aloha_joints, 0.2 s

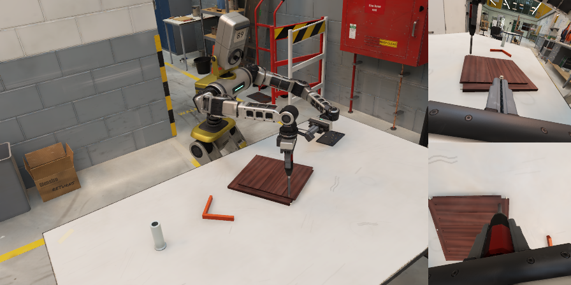R joints 112 38 -119 51 -67 89 -7, 568 -366 193, 0 0 -100, 28 -96 0, 32. L joints 65 29 -77 64 -24 69 -97, 495 7 122, -23 -96 -14, -97 23 0, 2. Torso joints 320. Base. Camera 1095 -1467 982, -55 68 -49, 81 58 -11
[1.136, 0.506, -1.346, 1.110, -0.424, 1.197, -1.691, 0.02, 1.955, 0.664, -2.079, 0.897, -1.172, 1.561, -0.126, 0.29, 0.320, 0.000, 0.000, 0.000]

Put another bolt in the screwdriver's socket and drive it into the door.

[1.134, 0.505, -1.345, 1.111, -0.423, 1.195, -1.692, 0.00, 1.958, 0.670, -2.079, 0.904, -1.176, 1.558, -0.125, 0.00, 0.320, 0.000, 0.000, 0.000]
